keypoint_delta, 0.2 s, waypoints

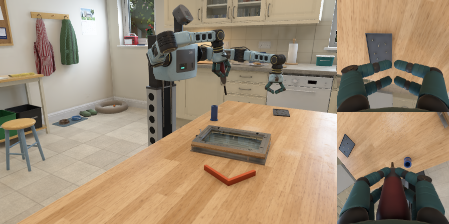R 308 212 1472, 22 97 8, -87 23 -43, 8, tips 19 -12 130, 19 12 129, -19 11 129, -19 -12 130. L 675 364 1614, 0 100 0, -94 0 34, 3, tips 19 10 109, 19 -10 109, -19 -10 109, -19 10 109. Base. Camera 485, 0 28 96, 100 1 0

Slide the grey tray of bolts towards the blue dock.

R501499502492501495506498502t499510496i502481490m502482490r502519490 L501500501495501502503501499t500500500i500500500m500500500r500500500
